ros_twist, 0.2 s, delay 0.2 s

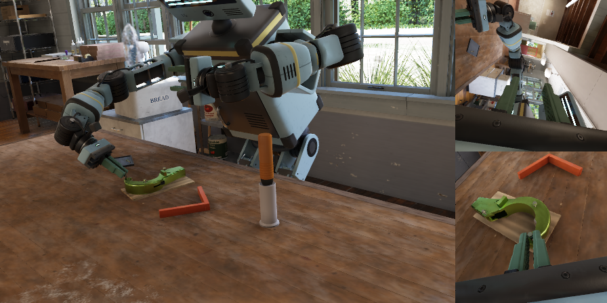R 586 -11 819, -35 71 -61, 89 46 3, 8. L 534 224 1103, -2 -100 0, 0 0 100, 38. Base. Camera 1262 1144 1264, -67 -68 -30, -70 71 -7

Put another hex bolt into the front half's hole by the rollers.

right_twist: {linear: {x: 0.000, y: 0.000, z: -0.005}, angular: {x: 0.00, y: 0.00, z: 0.00}}
right_gripper: {position: 0.000}
left_twist: {linear: {x: 0.000, y: 0.000, z: 0.000}, angular: {x: 0.00, y: 0.00, z: 0.00}}
left_gripper: {position: 0.038}
cmd_vel: {linear: {x: 0.000, y: 0.000}, angular: {z: 0.00}}
